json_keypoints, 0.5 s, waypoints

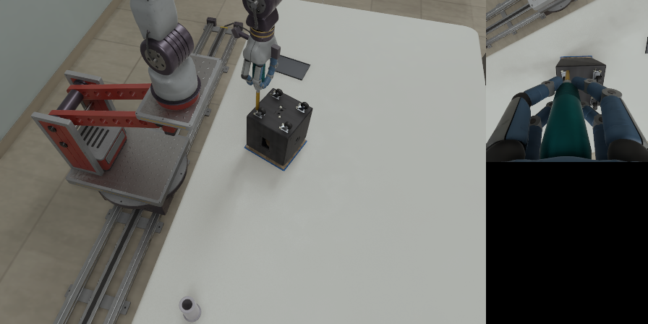R 615 -87 299, 0 -2 -100, 36 93 -2, 12, tips 20 -13 146, 18 15 146, -18 6 143, -18 -5 142. Base. Camera 764 -794 1001, -14 52 -84, 96 27 0
{"arm": {"points": [615.3, -83.8, 419.0, 609.7, -101.6, 299.4, 621.2, -71.6, 298.7], "thumb": [19.6, -13.4, 145.8], "index": [18.4, 14.7, 145.9], "middle": [-18.4, 5.5, 142.9], "ring": [-18.4, -5.2, 142.4]}, "base": [0.0, 0.0, 0.000]}

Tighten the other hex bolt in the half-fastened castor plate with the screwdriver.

{"arm": {"points": [613.9, -86.5, 418.9, 610.5, -98.8, 299.1, 617.9, -79.6, 298.7], "thumb": [17.9, 4.6, 136.8], "index": [18.4, -11.3, 132.9], "middle": [-18.4, -11.6, 132.8], "ring": [-18.4, 11.8, 133.4]}}
